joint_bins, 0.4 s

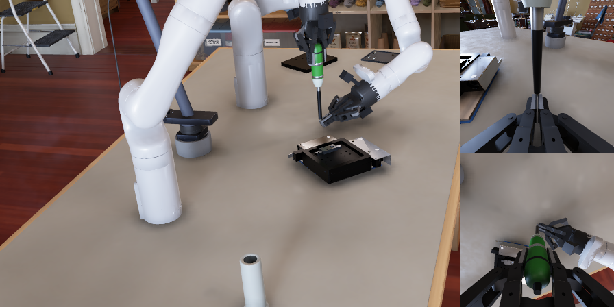R joints 45 40 -33 70 21 76 71, 322 152 226, 0 0 -100, 54 84 0, 31. L joints -26 77 -40 91 -4 73 137, 340 167 33, -71 -60 -38, -65 76 0, 2. Camera 810 -1582 851, -36 82 -44, 93 35 -12

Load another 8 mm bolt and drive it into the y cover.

128 128 128 128 128 128 128 1 128 128 128 128 128 128 128 30
